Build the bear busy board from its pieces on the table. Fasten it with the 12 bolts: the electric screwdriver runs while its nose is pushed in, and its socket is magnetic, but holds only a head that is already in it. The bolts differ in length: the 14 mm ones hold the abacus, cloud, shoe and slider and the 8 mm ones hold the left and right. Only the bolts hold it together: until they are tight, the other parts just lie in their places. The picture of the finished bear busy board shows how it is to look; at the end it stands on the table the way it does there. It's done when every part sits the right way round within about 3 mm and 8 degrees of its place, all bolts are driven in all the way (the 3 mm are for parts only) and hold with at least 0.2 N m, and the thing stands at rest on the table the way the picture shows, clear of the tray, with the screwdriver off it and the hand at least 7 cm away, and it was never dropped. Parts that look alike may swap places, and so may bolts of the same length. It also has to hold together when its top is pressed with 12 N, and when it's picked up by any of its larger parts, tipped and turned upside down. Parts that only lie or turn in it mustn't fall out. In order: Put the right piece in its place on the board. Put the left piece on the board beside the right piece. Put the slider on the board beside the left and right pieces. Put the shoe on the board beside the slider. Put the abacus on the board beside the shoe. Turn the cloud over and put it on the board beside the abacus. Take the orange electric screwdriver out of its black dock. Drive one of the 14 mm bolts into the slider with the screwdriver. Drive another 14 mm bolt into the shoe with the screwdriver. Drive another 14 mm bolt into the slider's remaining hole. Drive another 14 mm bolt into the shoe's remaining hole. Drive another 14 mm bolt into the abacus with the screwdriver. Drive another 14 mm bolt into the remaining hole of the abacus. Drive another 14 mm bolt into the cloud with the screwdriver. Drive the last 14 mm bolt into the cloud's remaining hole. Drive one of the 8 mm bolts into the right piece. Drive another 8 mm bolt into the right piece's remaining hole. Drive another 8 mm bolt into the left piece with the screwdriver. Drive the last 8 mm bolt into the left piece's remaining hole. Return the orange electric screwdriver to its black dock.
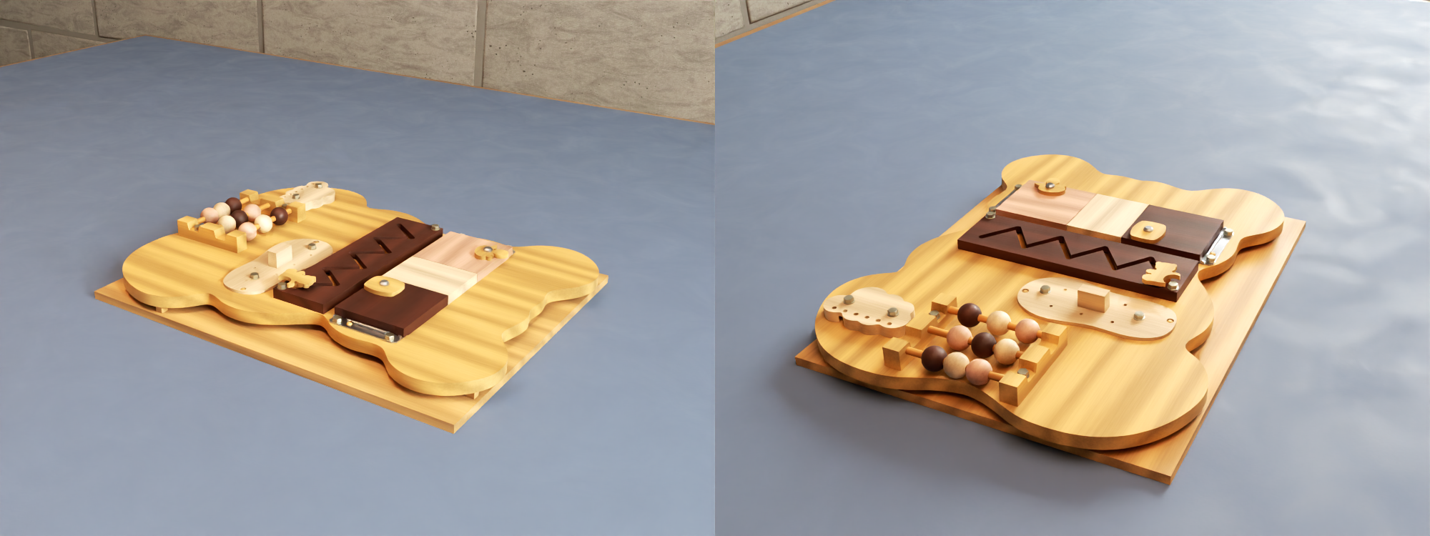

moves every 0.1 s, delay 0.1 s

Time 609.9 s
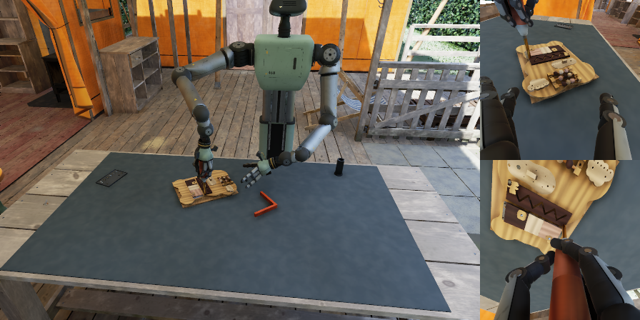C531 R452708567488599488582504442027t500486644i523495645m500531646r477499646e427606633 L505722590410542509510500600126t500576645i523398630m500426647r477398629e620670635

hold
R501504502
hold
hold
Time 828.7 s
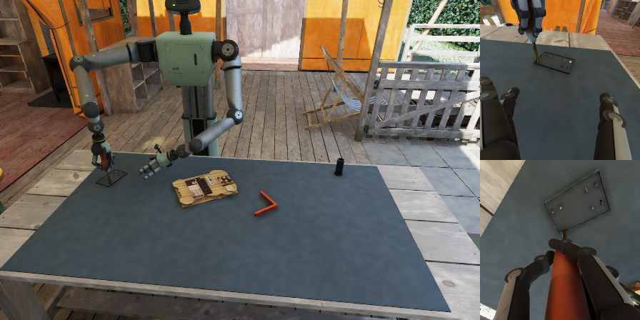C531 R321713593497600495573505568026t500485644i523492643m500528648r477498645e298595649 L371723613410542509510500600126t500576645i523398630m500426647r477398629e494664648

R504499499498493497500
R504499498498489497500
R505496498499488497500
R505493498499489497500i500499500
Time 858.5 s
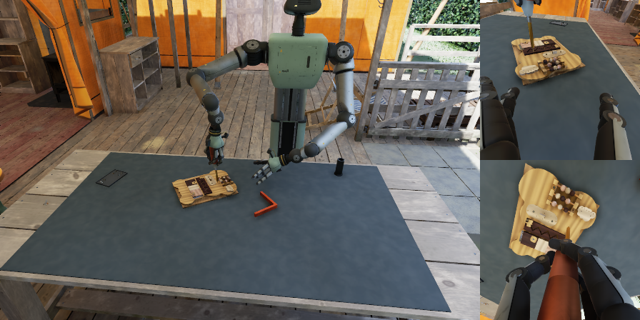C531 R465698582490599496580505440026t500486644i523492643m500530647r477498645e443611649 L520723599410542510511500599126t500576645i523398630m500426647r477398629e643665632

hold
hold
Ri500500499r500498499
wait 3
Ri500501501
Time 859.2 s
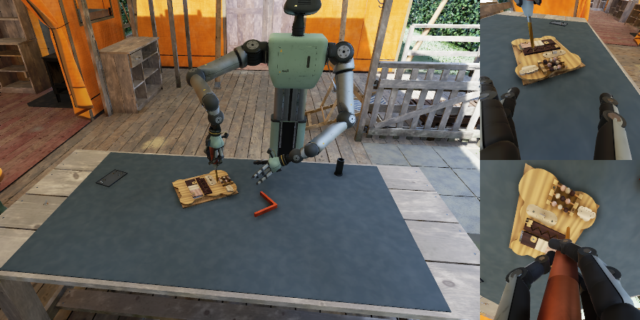C531 R465698582490599496580505440026t500486644i523492643m500530647r477498645e443611649 L520723599410542510511500599126t500576645i523398630m500426647r477398629e643665632

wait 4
Rm500467489
Ri500499500
hold
hold
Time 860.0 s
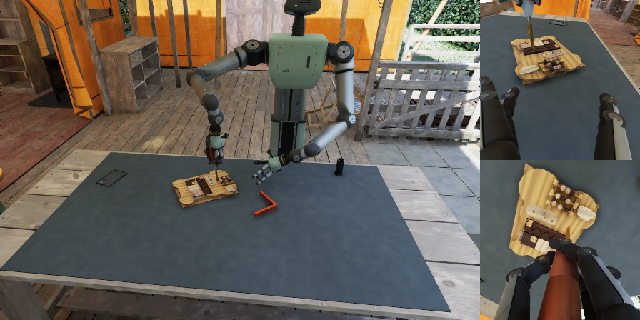C531 R465698582490599496580505440026t500486644i523492644m500530647r477498645e443611649 L520723599410542510511500599126t500576645i523398630m500426647r477398629e643665632

hold
hold
hold
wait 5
R503497502500502500500 L502499499
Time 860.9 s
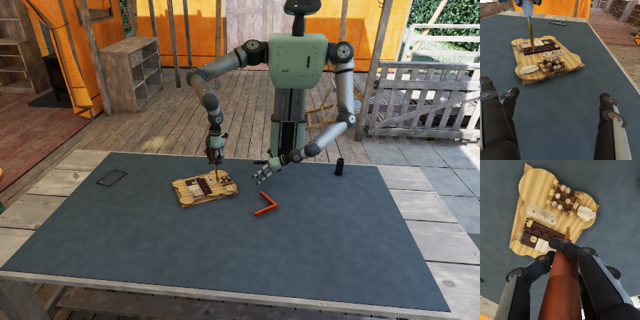C531 R465698582490599496580505440026t500486644i523492644m500530647r477498645e443611649 L520723599410542510511500599126t500576645i523398630m500426647r477398629e643665632

R506496503501506501500i500499499e501492492 L504498494
R512495505501513501500e503485486 L506498488
R518494507502521502500e506481481 L508499482
R523495510503525503500e509481477 L509499479
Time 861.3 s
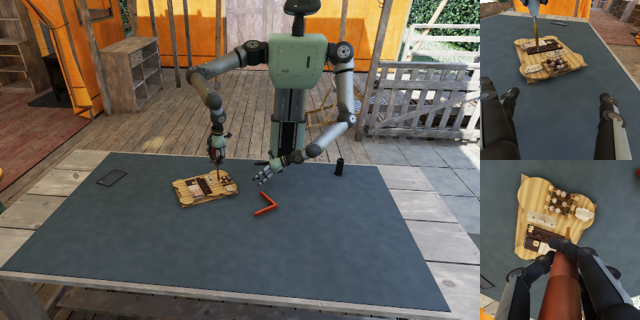C531 R470697584488599500566508426026t500486644i523492643m500530647r477498645e444606644 L522723593410542509511500599126t500576645i523398630m500426647r477398629e643663629

R523497511502527503500e511484476 L510499478
R520501510502524503500e511488480 L509499481
R514504508502518502500e510493484 L507498486e496494489
R509505506501510501500e507495489 L504498493
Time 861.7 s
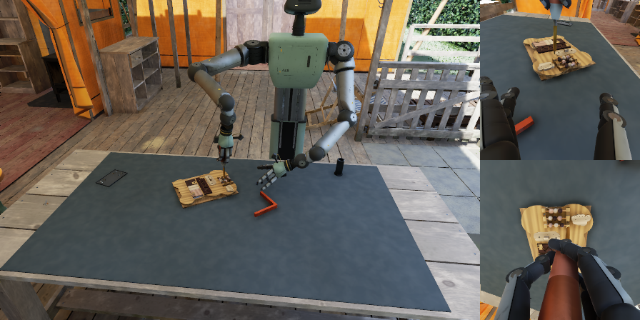C531 R478698588486599508537513408026t500487644i523492643m500530647r477498645e448600636 L525722585410542510511500599126t500576645i523398630m500426647r477398629e641660624

R504504503500504500500 L502498497500500500500
R501502500e503497495
hold
hold
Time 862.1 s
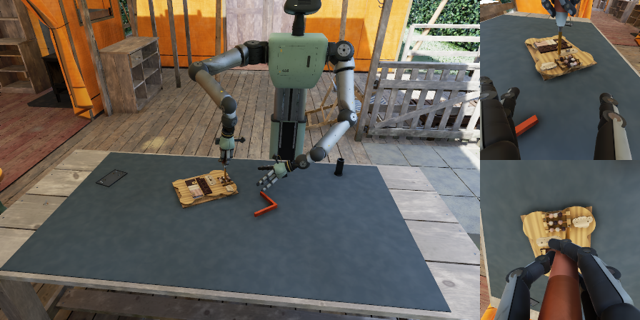C531 R479700588486599509533513407026t500487644i523492643m500530647r477498645e449599634 L525722584410542510511500599126t500576645i523398630m500426647r477398629e641660624

L502499501
hold
hold
hold
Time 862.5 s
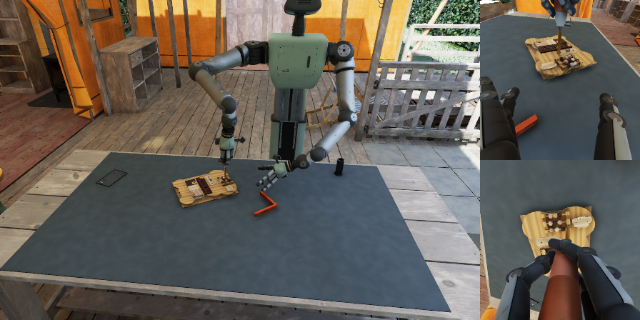C531 R479700588486599509534513407026t500487644i523492643m500530647r477498645e449599634 L526722584410542510511500599126t500576645i523398630m500426647r477398629e641659624

hold
hold
hold
hold
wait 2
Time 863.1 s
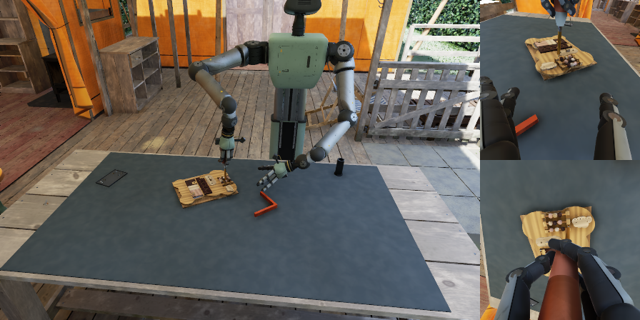C531 R479700588486599509534513407026t500487644i523492643m500530647r477498645e449599634 L526722584410542510511500599126t500576645i523398630m500426647r477398629e641659624

hold
hold
hold
hold
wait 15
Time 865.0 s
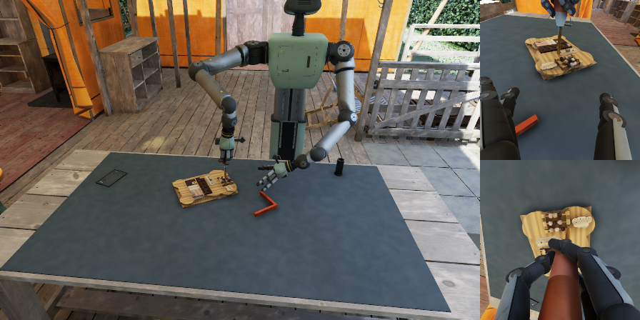C531 R479700588486599509534513407026t500487644i523492643m500530647r477498645e449599634 L526722584410542510511500599126t500576645i523398630m500426647r477398629e641659624

hold
hold
hold
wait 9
R502499501501500501500
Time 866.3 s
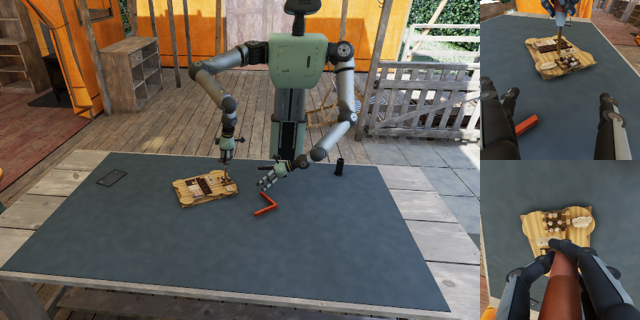C531 R479700588486599509534513407026t500487644i523492643m500530647r477498645e449599634 L526722584410542510511500599126t500576645i523398630m500426647r477398629e641659624

R503501498503500503500
R505503494506500504500e520500476 L501499501
R505505492508500504500
R504505491507500503500e525500474
